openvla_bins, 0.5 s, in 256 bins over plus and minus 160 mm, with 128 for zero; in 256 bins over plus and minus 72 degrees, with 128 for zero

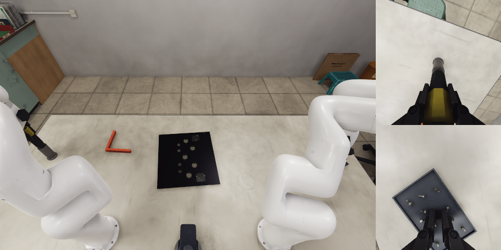R 720 133 912, -6 82 57, -97 -18 16, 12. L -698 37 788, 0 66 75, -30 -72 63, 33. Camera 806, 0 -66 -75

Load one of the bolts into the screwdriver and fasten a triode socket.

131 99 117 128 128 128 24 128 128 128 128 128 128 0
